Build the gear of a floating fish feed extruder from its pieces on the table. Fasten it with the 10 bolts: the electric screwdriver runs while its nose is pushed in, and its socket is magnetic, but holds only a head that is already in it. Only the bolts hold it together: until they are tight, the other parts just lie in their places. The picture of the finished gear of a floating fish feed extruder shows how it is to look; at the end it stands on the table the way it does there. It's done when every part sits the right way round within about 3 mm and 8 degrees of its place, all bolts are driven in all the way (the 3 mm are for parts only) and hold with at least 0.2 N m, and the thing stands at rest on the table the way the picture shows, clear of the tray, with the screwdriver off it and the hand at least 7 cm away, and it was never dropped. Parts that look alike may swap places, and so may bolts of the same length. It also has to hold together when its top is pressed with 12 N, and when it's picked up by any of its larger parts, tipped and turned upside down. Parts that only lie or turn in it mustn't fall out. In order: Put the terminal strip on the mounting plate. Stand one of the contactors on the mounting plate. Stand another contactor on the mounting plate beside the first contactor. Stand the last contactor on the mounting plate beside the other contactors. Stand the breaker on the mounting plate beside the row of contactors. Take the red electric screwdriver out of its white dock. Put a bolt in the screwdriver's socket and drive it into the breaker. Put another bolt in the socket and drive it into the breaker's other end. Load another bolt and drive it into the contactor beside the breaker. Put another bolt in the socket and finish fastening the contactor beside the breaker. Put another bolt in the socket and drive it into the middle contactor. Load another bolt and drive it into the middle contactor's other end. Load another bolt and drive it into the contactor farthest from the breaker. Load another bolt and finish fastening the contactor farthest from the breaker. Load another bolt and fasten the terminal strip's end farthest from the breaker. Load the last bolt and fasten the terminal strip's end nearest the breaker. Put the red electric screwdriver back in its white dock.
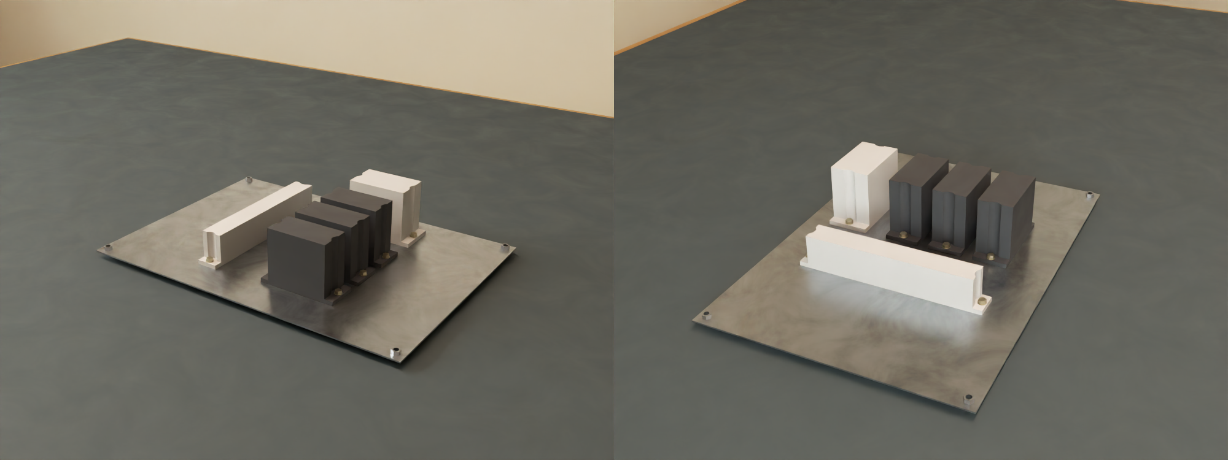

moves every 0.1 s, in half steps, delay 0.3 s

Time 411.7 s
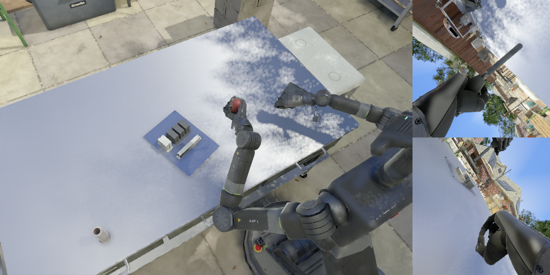C560 R606795470456585530410458486000t518540606i519552608m507545563r490543556l478542551e719757429 L529735431423509563436486424000t535438604i520465571m505466571r491470568l479472566e535769323

R454500425530446511500e456526493
R454500425531448509500 Lr498490481
R452500424531446509500
R452500424529448508500
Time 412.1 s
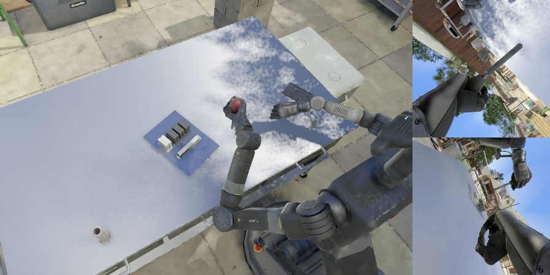C560 R596795455440575527425460447000t518540606i519552608m507545563r490543556l478542551e712764426 L529735431423509563436486424000t535438604i520465571m505466571r491470568l479472566e535769323

R452500424529446508500
R454502425529448508500 L503502497501502496500r499490481
R454504425531448509500e430498505 L509512493501504492500
R454510425531448509500 L515530488503508486500
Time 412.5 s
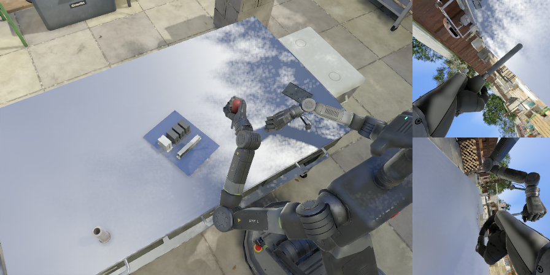C560 R586795440427566518453471417000t518540606i519552608m507545563r490543556l478542551e702768425 L529735431423509563436486424000t535438604i520465571m505466571r491470568l479472566e535769323

R454518427529448508500 L526554481503512478500
R459528435525456507500 L534578476504518470500
R472538454517470506500 L541588474506520464500
R486540474509482503500 L545592475508520465500
